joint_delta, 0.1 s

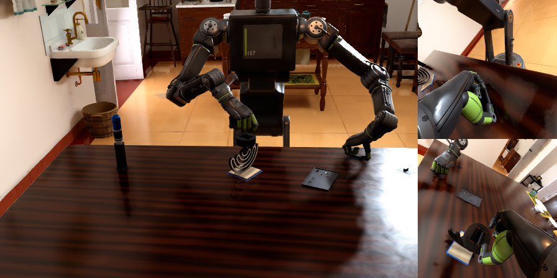R joints 41 24 -36 99 59 -81 -12, 490 -65 170, -5 5 -100, 54 84 2, 25, tips 16 19 107, 17 74 107, 6 44 74, -10 40 66, -21 39 59. L joints 25 52 -35 72 89 -98 -118, 343 377 -3, -6 3 -100, 55 83 -1, 20, tips 16 -23 106, 17 -72 107, 7 -43 67, -10 -41 60, -21 -41 54. Torso joints 453. Base. Camera 2046 0 828, -91 -11 -40, -11 99 -4

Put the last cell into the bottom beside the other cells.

R500500500500500500500501t500500500i500499500m500500500r500499499l500500500 L500500500500500500500498t501498500i500502500m500499499r500499499l500500500
